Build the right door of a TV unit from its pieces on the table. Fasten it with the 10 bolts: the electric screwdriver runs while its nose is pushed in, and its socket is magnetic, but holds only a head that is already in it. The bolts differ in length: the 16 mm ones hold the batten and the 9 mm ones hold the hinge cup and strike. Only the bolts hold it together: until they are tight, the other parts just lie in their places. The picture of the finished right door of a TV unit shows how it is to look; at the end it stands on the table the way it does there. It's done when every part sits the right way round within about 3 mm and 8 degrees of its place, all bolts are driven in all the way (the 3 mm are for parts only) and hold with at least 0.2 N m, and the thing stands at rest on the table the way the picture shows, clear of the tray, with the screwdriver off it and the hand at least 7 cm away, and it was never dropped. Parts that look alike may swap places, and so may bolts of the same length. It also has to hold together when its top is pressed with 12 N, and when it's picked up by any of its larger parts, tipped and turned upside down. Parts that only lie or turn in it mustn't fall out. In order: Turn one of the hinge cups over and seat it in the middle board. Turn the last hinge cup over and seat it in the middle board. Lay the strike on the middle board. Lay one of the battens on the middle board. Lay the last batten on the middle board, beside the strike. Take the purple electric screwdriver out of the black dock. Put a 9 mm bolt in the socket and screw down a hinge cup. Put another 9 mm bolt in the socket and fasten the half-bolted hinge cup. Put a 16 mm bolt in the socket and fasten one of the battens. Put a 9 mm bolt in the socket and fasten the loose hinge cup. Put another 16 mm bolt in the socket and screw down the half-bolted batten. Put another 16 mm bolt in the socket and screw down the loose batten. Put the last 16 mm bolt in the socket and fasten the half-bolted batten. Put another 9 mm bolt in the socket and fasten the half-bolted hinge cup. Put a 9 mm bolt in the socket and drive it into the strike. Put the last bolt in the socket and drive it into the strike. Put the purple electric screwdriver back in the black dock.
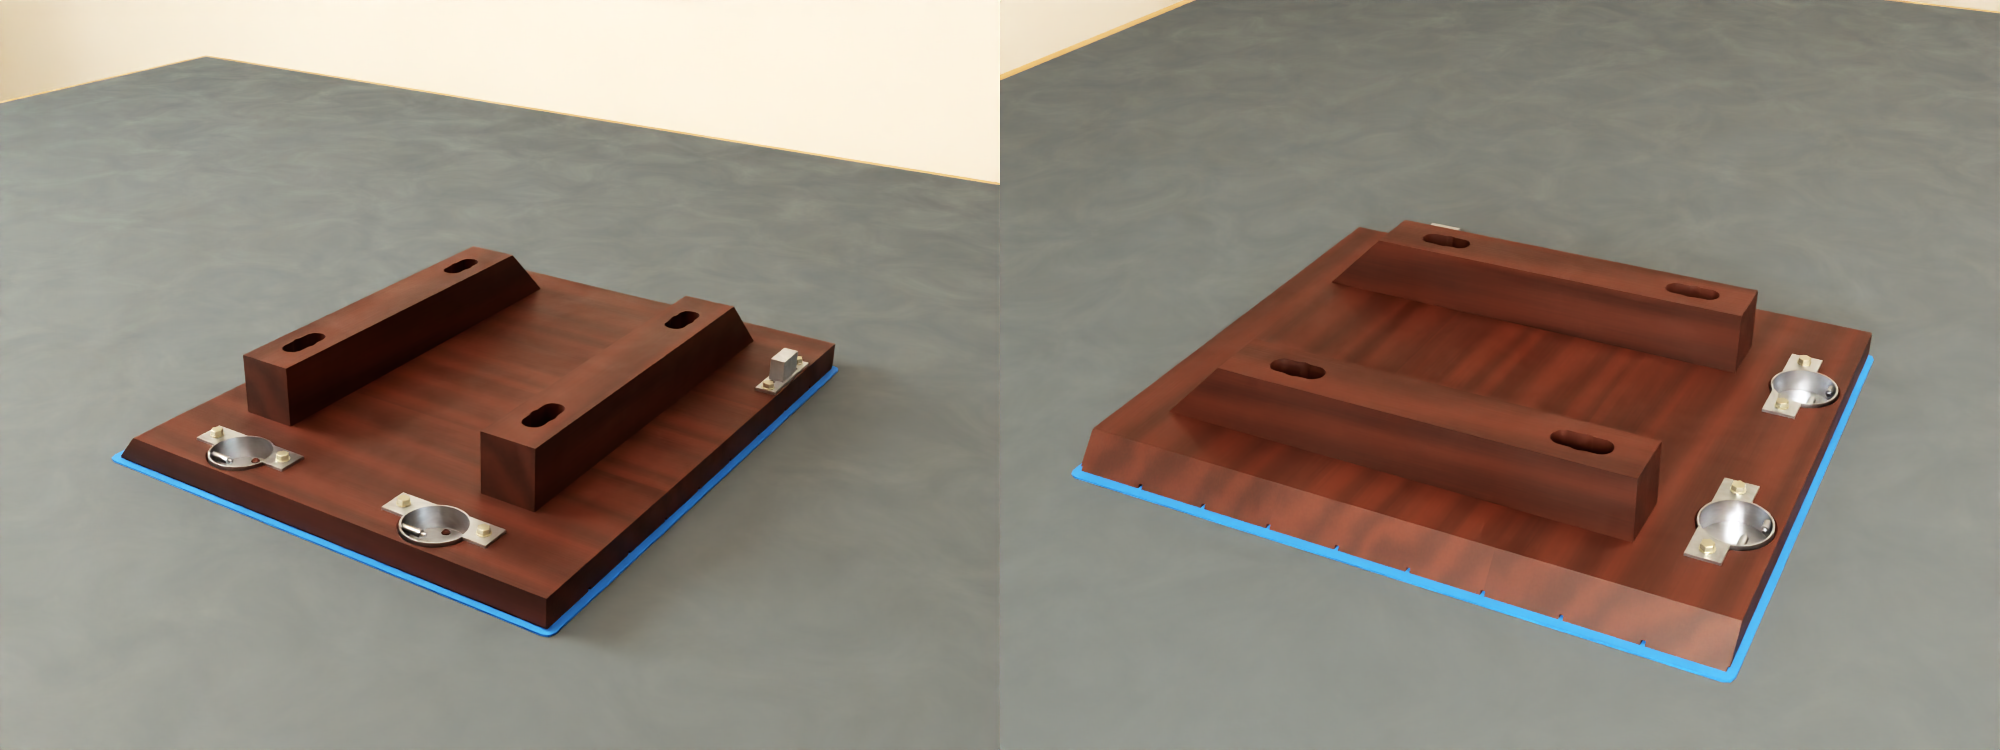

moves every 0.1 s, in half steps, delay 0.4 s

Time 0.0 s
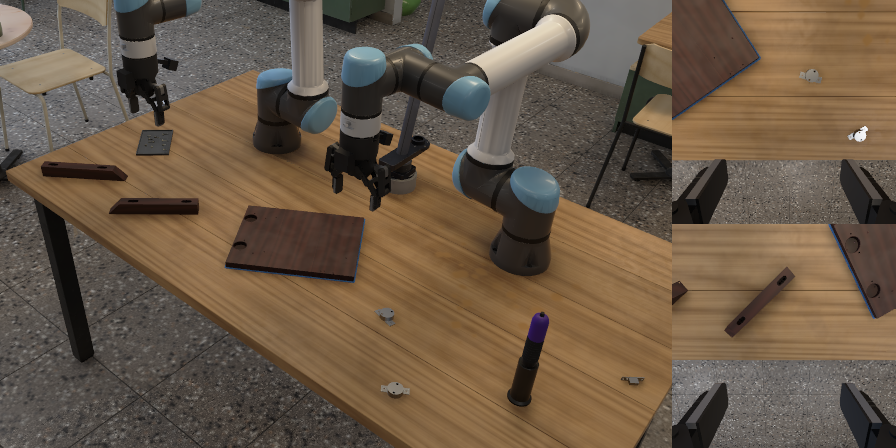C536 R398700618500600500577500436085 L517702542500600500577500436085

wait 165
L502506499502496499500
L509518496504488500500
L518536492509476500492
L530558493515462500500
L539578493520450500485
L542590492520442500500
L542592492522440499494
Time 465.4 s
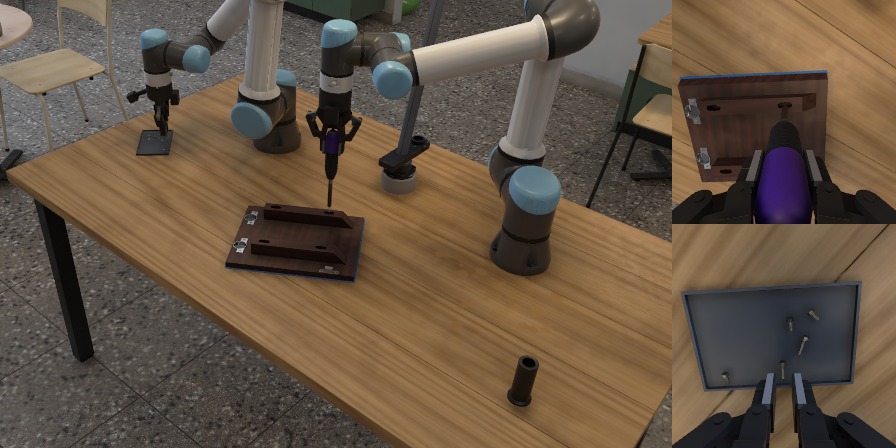C536 R379769727500600500496500600013 L505720622498600499599502483031

L500512500
L500510500
L500506500
L500504500
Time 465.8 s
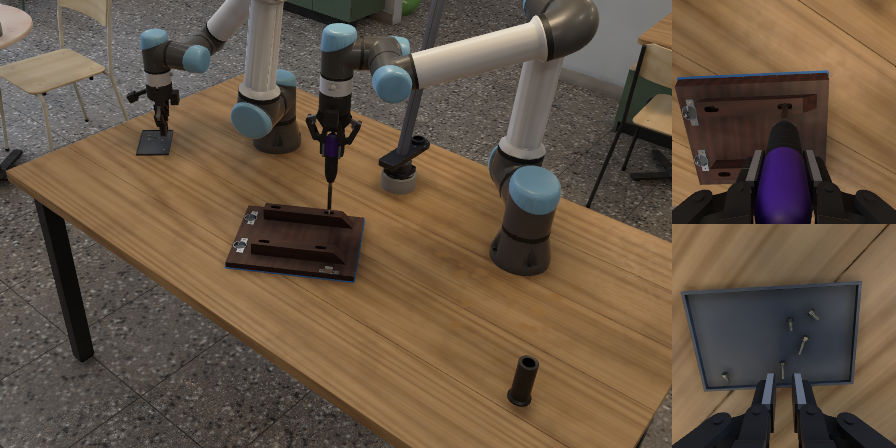C536 R379769727500600500496500600013 L505722622498600499599502483031

L500504500
L500504500
L500502500
L500502500
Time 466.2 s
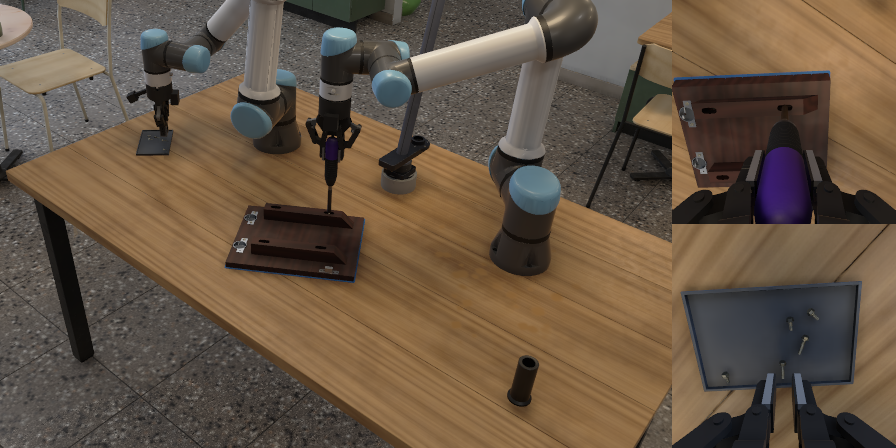C536 R379769727500600500496500600013 L505724622498600499599502483031

L500502500
L500502500
hold
L500502500
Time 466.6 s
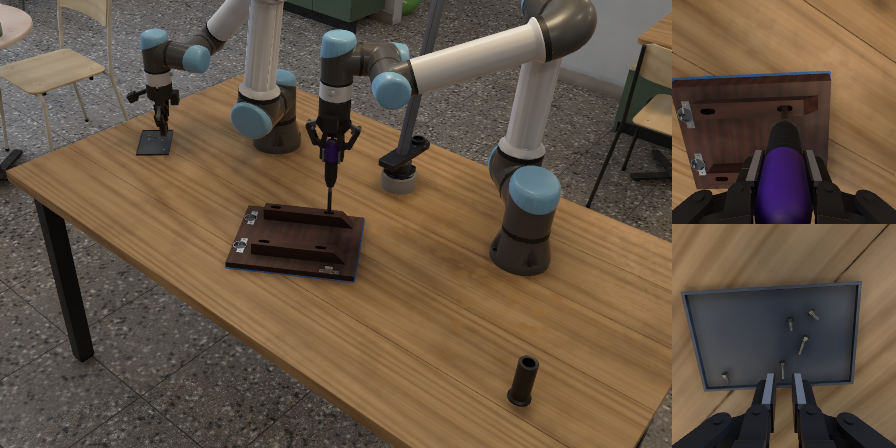C536 R379769727500600500496500600013 L505725622498600499599502483031

L500502500
L500502500
hold
L500500500
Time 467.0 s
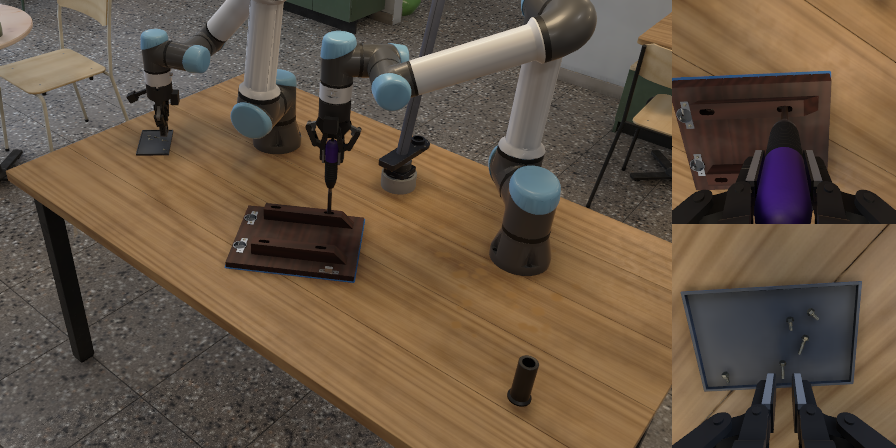C536 R379769727500600500496500600013 L505726622498600499599502483031

hold
hold
hold
hold
L500500500
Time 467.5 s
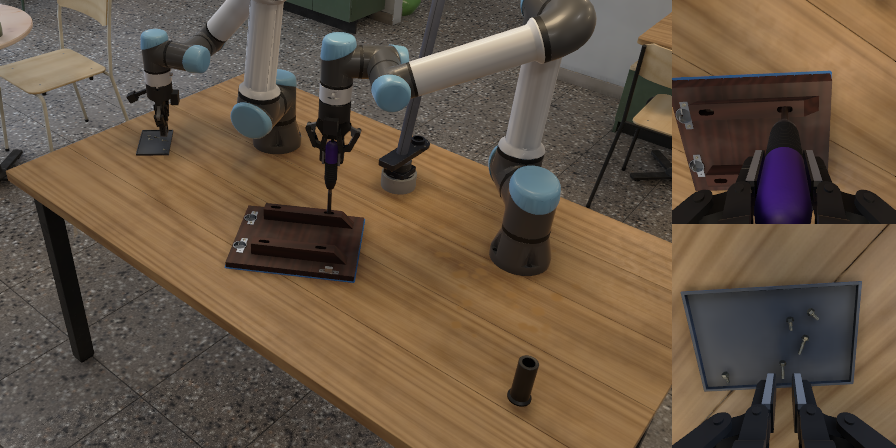C536 R379769727500600500496500600013 L505727622498600499599502483031

L500502500
hold
L500500500
hold
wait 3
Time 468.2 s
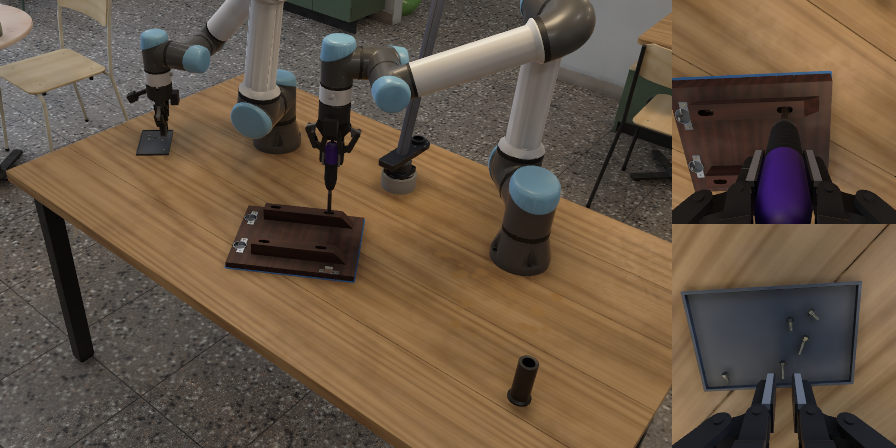C536 R379769727500600500496500600013 L505727622498600499599502483031

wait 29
L500502500
L500508500
L500512500
L500512500
L500508500
hold
hold
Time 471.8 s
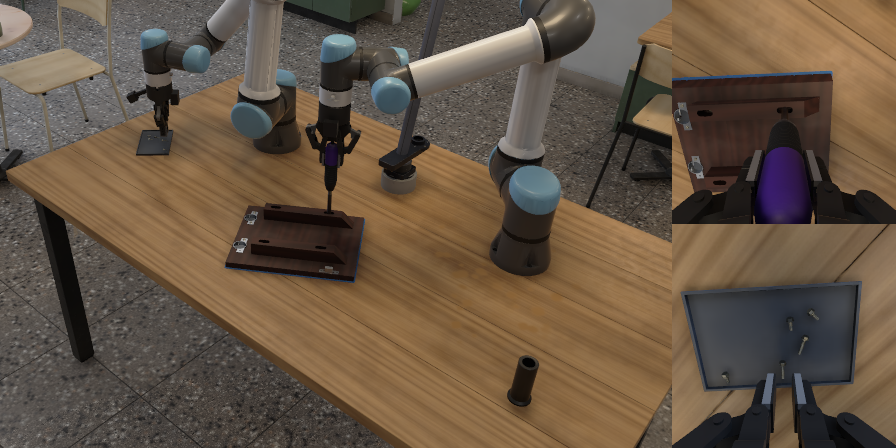C536 R379769727500600500496500600013 L505728622498600499599502483031

hold
hold
L500508500
hold
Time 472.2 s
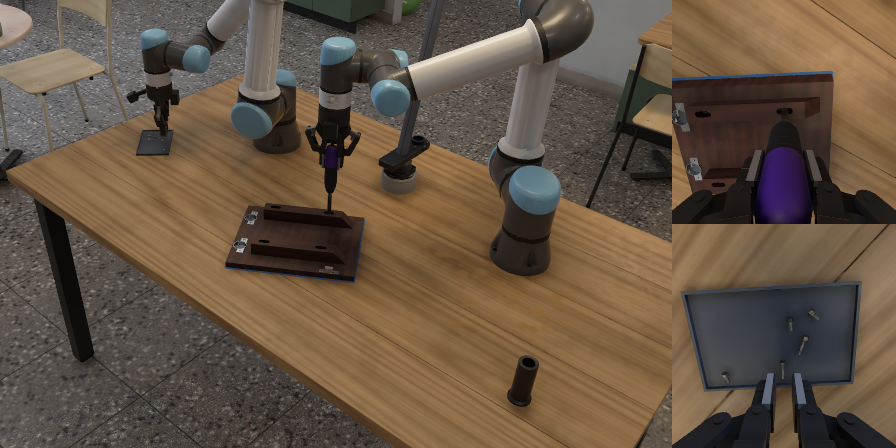C536 R379769727500600500496500600013 L505729622498600499599502483031

R499506498 L500508500
R498510496500502500500 L500508500
R499516498 L500510500
R500518500500502500500 L500508500500500500500
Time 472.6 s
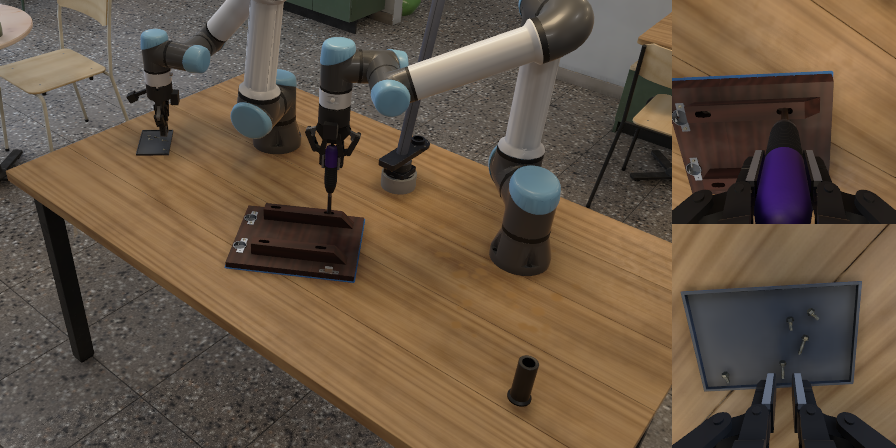C536 R379769727500600500496500600013 L505730622498600499599502483031

R500518500 L500508500
R500512500
R500508500 L502510499
R500508500
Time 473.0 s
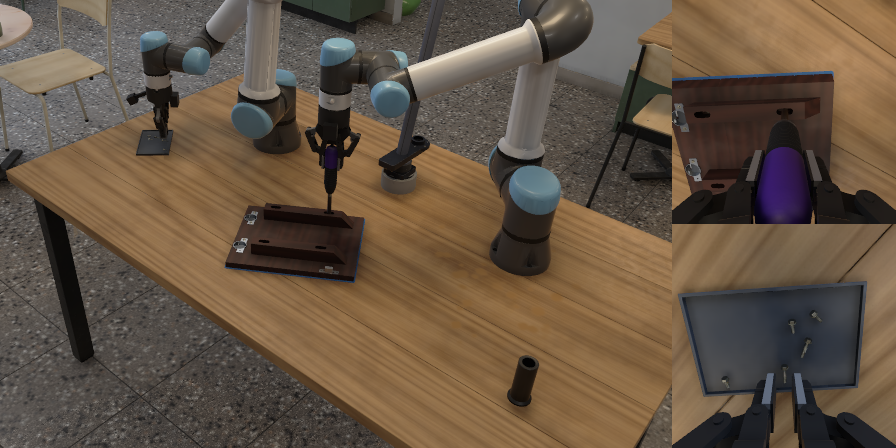C536 R379771726500600500497500600013 L505730622498600499599501483031

hold
hold
R500500500500500500495
L500510500
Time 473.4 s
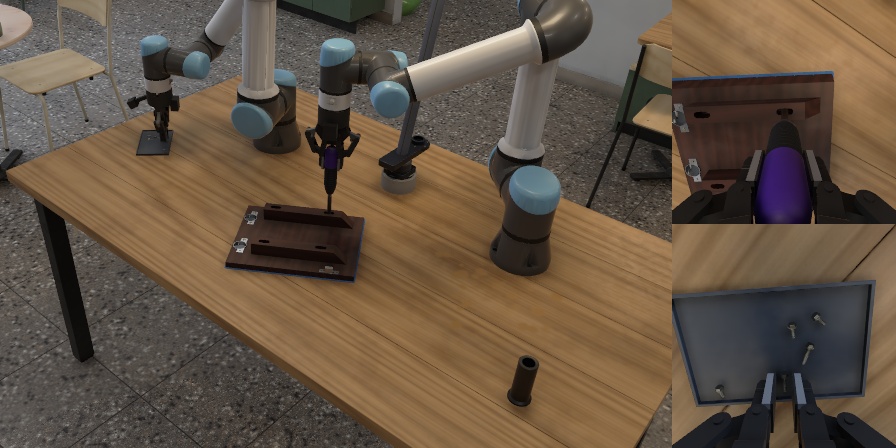C536 R379773727500600500498500600013 L505730622498600499599501483031

hold
R500500500500500500497
hold
hold
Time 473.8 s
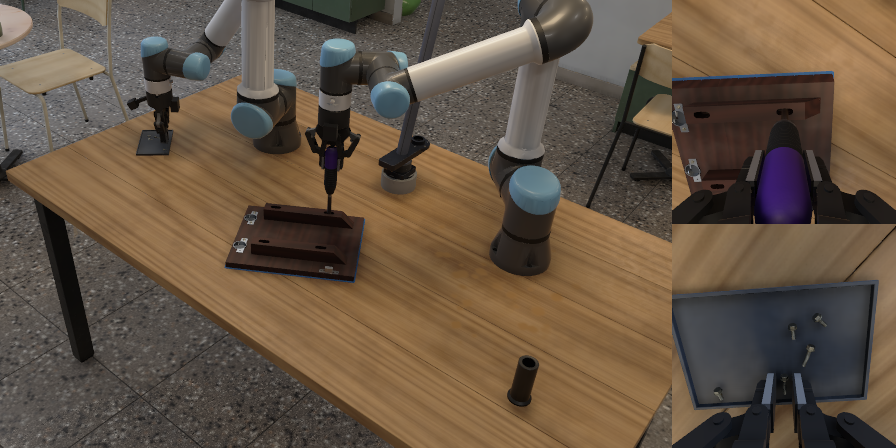C536 R379774727500600500498500600013 L505730622498600499599502483031

hold
hold
L502510499
hold
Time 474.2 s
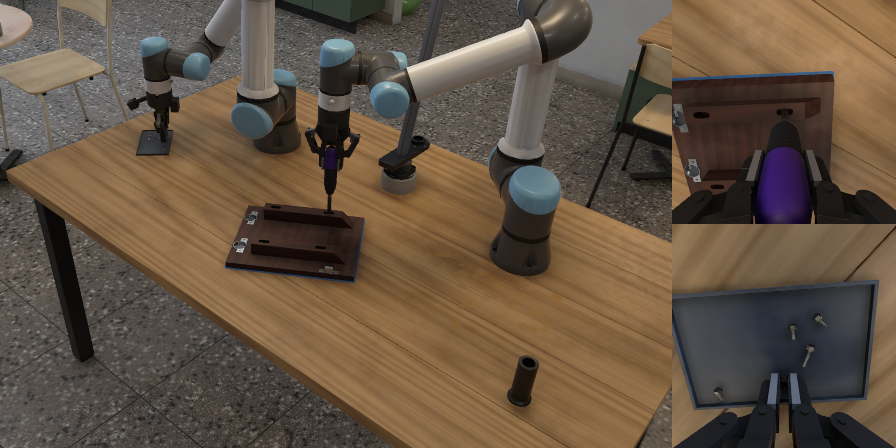C536 R379774727500600500498500600006 L505731622499600499599501483031

hold
R498500496
R496500491
R495500489500498500500 L500510500
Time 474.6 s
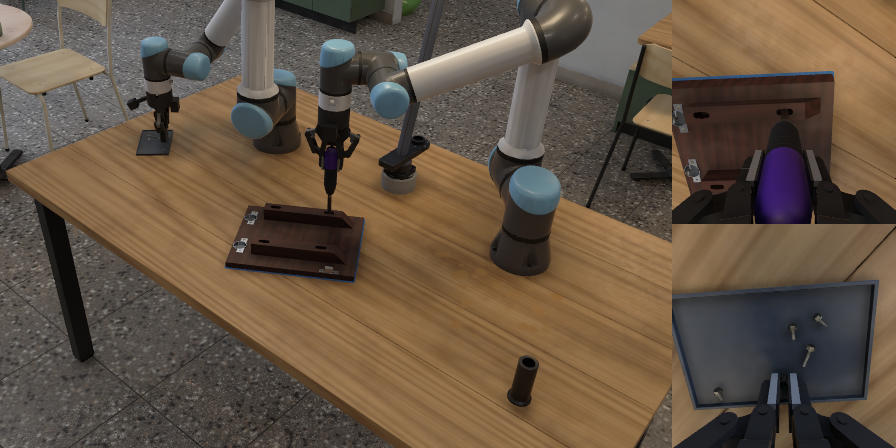C536 R379774727500600500498500600006 L505731622498600499599501483031

R495500489500498500508
R496500491
hold
hold
